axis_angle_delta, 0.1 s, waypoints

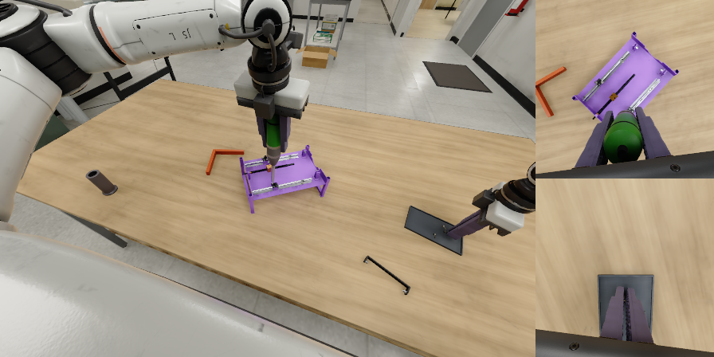R 536 -425 25, 0 0 -100, -90 43 0, 5. L 499 122 244, 21 -2 -98, -9 -100 0, 36. Base. Head 18 50. Camera 144 25 542, 61 20 -76, 32 -95 0

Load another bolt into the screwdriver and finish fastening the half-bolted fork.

right position: 0.0 0.0 -1.1; rotation: -0.06 -0.01 1.00 3.1; gripper: 0.8
left position: 0.0 0.1 -0.6; rotation: 0.84 0.38 0.39 0.2; gripper: 0.0
base: 0.0 0.0 0.0
